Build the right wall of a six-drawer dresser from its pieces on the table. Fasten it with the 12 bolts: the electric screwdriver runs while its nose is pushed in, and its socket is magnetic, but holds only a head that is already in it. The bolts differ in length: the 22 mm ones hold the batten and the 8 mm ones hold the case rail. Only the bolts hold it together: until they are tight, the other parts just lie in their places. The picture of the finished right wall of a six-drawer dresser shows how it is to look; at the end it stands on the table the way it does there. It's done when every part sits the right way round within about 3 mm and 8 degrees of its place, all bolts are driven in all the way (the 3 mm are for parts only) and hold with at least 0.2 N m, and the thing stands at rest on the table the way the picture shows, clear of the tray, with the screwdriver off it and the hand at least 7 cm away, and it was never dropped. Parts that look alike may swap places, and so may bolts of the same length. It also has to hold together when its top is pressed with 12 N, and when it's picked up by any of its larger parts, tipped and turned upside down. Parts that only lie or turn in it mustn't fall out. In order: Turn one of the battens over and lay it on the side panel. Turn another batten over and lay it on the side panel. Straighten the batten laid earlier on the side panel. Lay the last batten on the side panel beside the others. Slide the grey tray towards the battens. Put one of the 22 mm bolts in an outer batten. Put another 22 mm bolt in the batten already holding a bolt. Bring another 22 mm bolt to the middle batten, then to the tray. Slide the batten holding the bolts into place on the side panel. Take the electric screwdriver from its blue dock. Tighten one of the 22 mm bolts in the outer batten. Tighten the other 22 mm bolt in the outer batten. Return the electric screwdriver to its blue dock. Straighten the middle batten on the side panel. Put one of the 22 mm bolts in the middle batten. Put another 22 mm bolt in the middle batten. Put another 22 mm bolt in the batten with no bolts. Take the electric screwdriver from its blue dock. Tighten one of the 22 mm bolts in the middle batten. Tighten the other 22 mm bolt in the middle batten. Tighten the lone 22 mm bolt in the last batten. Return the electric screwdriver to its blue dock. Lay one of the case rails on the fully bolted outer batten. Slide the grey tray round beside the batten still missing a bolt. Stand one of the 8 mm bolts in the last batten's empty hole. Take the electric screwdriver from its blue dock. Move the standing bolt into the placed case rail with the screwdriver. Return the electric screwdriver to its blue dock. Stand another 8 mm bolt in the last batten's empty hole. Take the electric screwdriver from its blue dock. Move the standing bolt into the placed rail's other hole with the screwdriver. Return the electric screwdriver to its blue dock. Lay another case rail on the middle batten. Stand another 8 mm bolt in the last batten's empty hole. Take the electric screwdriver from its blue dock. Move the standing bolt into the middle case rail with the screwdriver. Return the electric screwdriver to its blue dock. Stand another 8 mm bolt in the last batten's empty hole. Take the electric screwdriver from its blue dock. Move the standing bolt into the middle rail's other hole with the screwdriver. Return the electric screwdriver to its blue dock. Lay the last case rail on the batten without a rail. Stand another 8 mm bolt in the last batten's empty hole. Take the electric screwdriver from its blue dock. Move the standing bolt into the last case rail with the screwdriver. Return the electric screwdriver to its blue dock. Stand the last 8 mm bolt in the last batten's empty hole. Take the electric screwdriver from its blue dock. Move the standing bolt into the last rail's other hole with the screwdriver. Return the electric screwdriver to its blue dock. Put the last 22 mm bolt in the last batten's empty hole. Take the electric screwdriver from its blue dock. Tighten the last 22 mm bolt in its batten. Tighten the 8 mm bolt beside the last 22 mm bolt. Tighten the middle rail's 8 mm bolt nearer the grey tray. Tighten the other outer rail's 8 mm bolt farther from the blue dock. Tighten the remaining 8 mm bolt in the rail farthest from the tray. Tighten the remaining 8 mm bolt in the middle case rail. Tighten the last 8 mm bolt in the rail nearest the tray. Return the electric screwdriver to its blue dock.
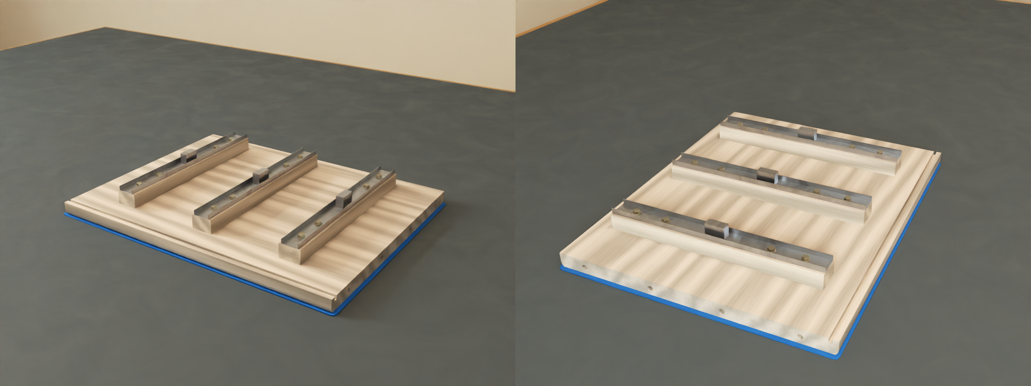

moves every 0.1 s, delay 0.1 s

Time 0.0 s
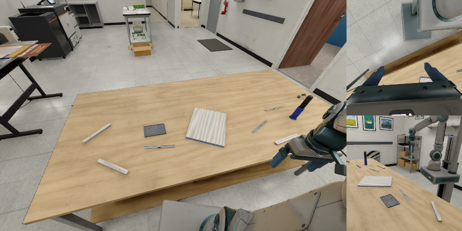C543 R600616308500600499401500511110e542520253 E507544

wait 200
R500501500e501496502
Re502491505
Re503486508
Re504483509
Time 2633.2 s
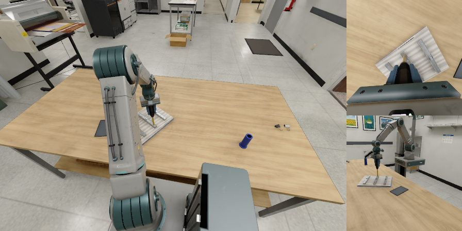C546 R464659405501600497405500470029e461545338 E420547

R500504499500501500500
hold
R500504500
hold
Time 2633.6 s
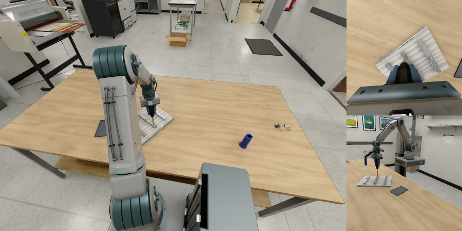C546 R464659405501600498404500470029e461545338 E420547

R500504500500501500500
R500499500500500500500
hold
hold
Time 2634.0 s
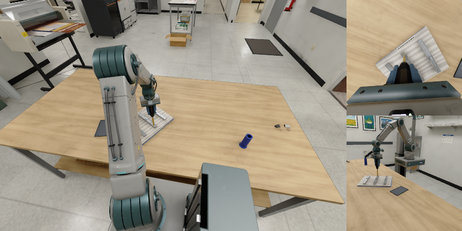C546 R464658405501600498405500470029e461545337 E420547

hold
hold
hold
hold
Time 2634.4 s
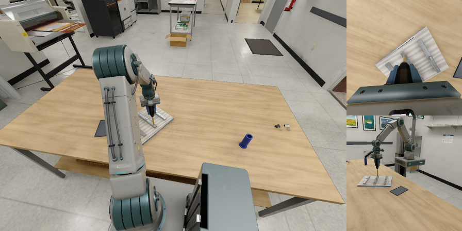C546 R464658405501600498405500470029e461544337 E420547

hold
hold
hold
hold
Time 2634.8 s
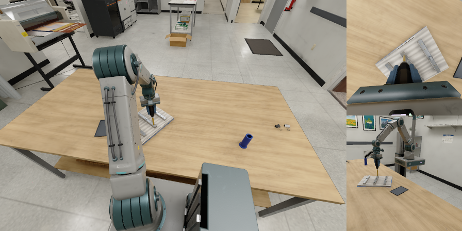C546 R464658405501600498405500470029e461544337 E420547

hold
hold
hold
hold
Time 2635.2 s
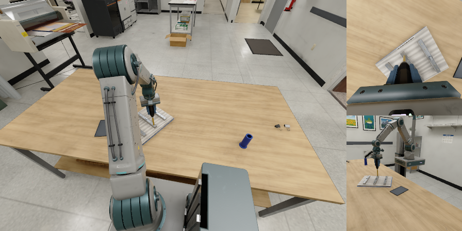C546 R464658405501600498405500470029e461544337 E420547

hold
hold
hold
hold
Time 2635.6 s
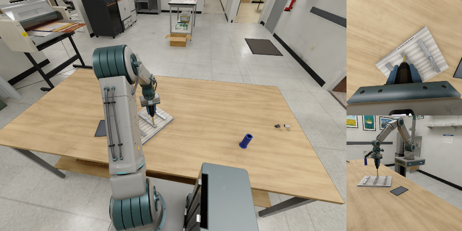C546 R464658405501600498405500470029e461544337 E420547

hold
hold
hold
hold
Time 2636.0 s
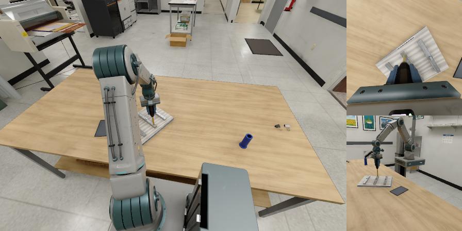C546 R464658405501600498405500470029e461544337 E420547

R500499500
R500496500
R500491499
R498485497
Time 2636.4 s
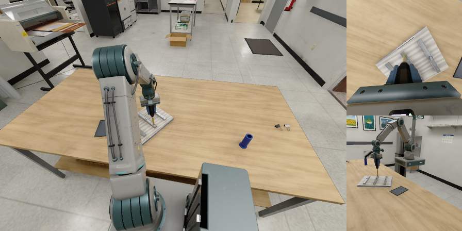C546 R464658405501600497405500470029e461544337 E420547

R493485492
R486488487
R479493481
R475495477
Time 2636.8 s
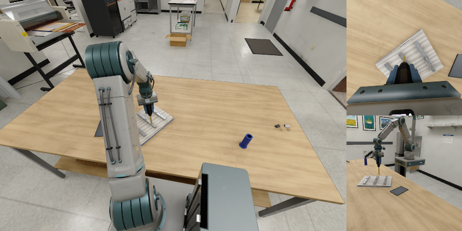C546 R459652400501600498405500470029e459540331 E420547

R473498475
R475500477
R481503482
R487504488
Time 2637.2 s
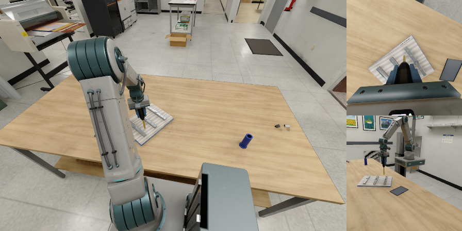C546 R449652391501600498405500470029e455536326 E420547

R493504495
R497503498
hold
hold
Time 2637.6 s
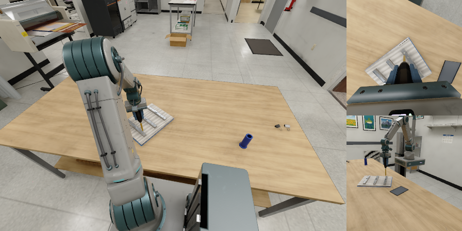C546 R447654390501600498405500470029e454536325 E420547

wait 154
R500500499
R500501498
R501501496
R501501495
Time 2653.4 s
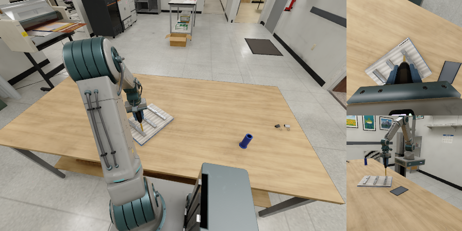C546 R447655389501600498405500470029e454536325 E420547

R501502495
R501503495
R500503496
hold
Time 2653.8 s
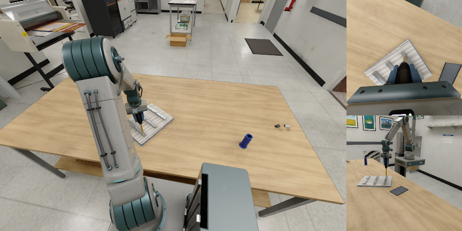C546 R448656387501600498405500470029e455536325 E420547

R500501499
R500501500
R500501500
R500501500
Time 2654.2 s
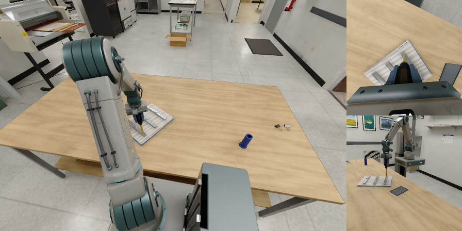C546 R448657387501600498405500470029e454536325 E420547

R500501500
R500501500
R500499500
hold
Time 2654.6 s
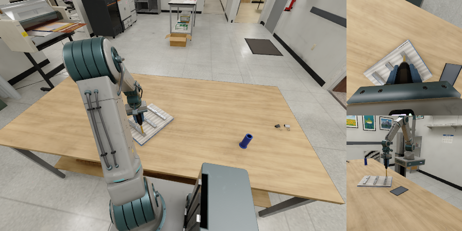C546 R448657387501600497405500470029e454537326 E420547

hold
hold
hold
hold
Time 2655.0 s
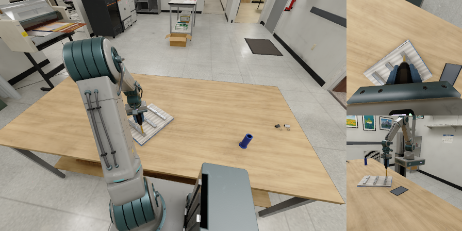C546 R448657387501600498405500470029e454537326 E420547

hold
hold
hold
hold
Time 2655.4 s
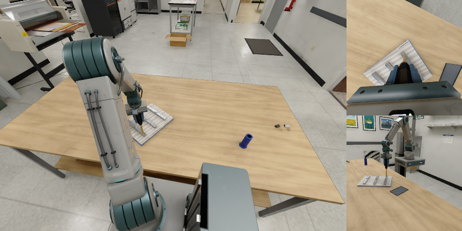C546 R448657387501600498405500470029e454537326 E420547

hold
hold
hold
hold
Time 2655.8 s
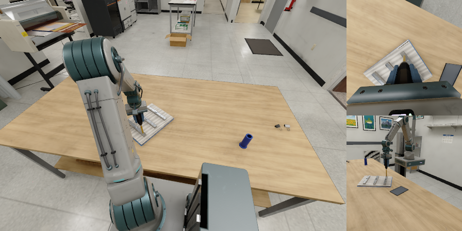C546 R448657387501600498405500470029e454537326 E420547

hold
hold
hold
hold
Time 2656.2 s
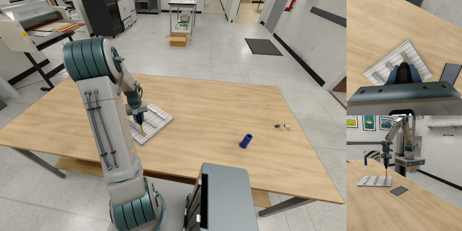C546 R448657387501600498405500470029e454537326 E420547

R500501500
R501503500500501500500
R500505500
R500504500
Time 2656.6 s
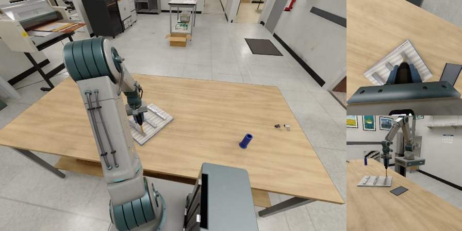C546 R448658387501600497404500471029e454537326 E420547

hold
R501503500500501500500
R500503500
hold
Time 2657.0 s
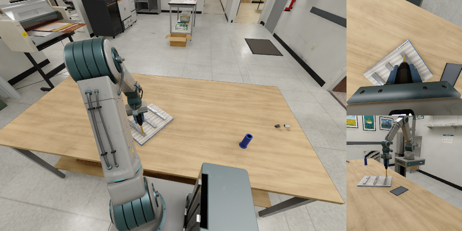C546 R448658387500600497404500472029e454537327 E420547

R500504500
hold
R500503500500501500500
hold
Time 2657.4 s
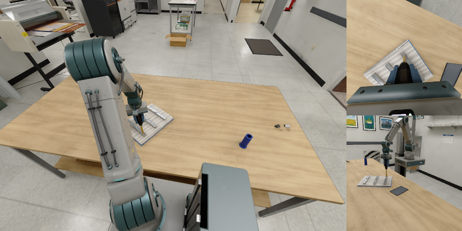C546 R448658387501600497404500472029e454537327 E420547

R500503500
hold
R500504500500501500500
hold
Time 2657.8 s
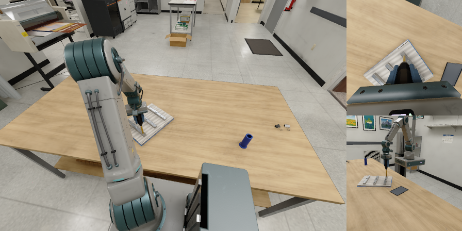C546 R448659387501600497404500473029e454537327 E420547

hold
R500503500501501500500
hold
R500503500
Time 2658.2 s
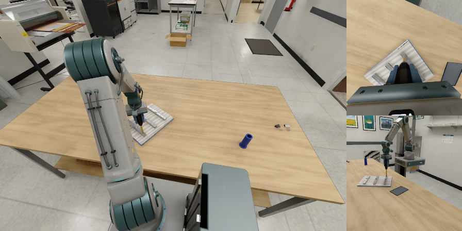C546 R448659387501600498403500474029e454537327 E420547

R500504500500501500500
hold
R500499500500500500500
hold
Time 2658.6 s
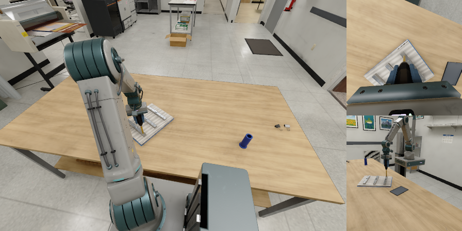C546 R448658387501600497403500474029e454537326 E420547

hold
hold
hold
hold
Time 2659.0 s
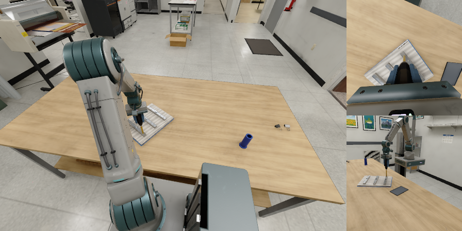C546 R448658387501600498404500473029e454537326 E420547

hold
hold
hold
hold
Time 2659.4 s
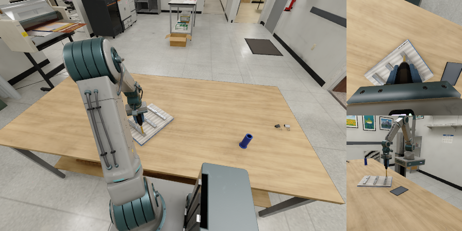C546 R448658387501600498404500473029e454537326 E420547

hold
hold
hold
hold
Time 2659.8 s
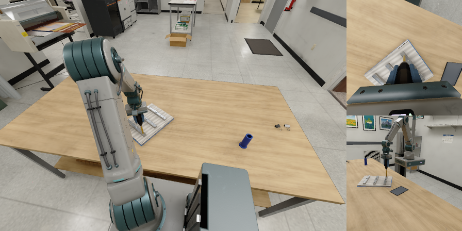C546 R448658387501600498404500473029e454537326 E420547

hold
hold
hold
hold
